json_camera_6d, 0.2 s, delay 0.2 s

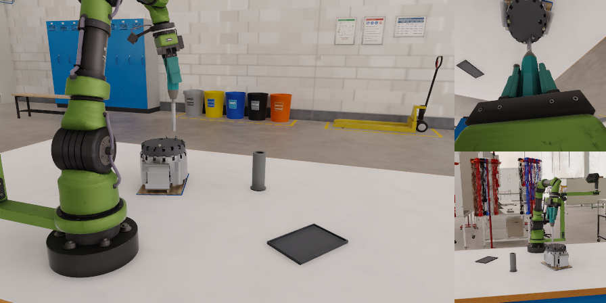R -154 -213 1019, 19 93 31, -34 -23 91, 36. Camera 383, 1 -97 -26
{"arm": {"position": [-0.154, -0.213, 1.019], "rotation": [-0.921, 0.278, -0.272, -0.339, -0.231, 0.912], "gripper": 0.036}}

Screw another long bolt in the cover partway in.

{"arm": {"position": [-0.196, -0.216, 1.041], "rotation": [-0.921, 0.280, -0.272, -0.340, -0.232, 0.911], "gripper": 0.000}}
